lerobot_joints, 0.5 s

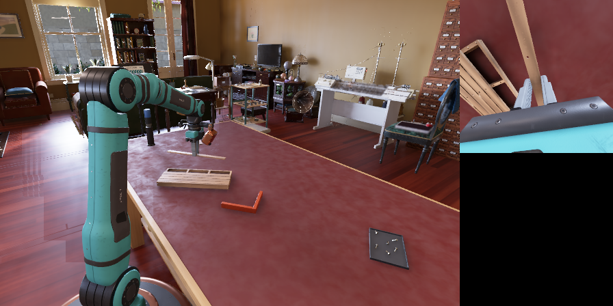R joints -5 9 103 0 70 90, 712 64 69, -3 1 -100, 100 9 -3, 20. Base. Camera -353 -579 578, 85 36 -38, 39 -92 0
{"j1.pos": -5.5, "j2.pos": 8.7, "j3.pos": 103.4, "j4.pos": 0.3, "j5.pos": 69.7, "j6.pos": 90.0, "grip.pos": 18, "forward.pos": 0.0, "left.pos": 0.0, "turn_left.pos": 0.0}

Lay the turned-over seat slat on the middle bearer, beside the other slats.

{"j1.pos": -1.3, "j2.pos": 3.6, "j3.pos": 110.4, "j4.pos": -1.9, "j5.pos": 76.1, "j6.pos": 76.4, "grip.pos": 16, "forward.pos": 0.0, "left.pos": 0.0, "turn_left.pos": 0.0}
